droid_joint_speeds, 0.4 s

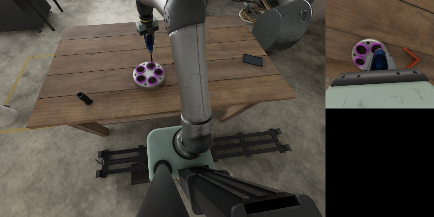R joints -11 36 5 72 -3 73 -5, 631 139 183, 0 -1 -100, 34 -94 1, 33. Torso joints 403. Base. Camera -8 142 631, 40 -5 -92, -13 -99 0

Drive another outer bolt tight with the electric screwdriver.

[0.00, 0.01, 0.00, -0.02, 0.00, 0.00, 0.00, 0.79, 0.000, 0.000, 0.000, 0.000]
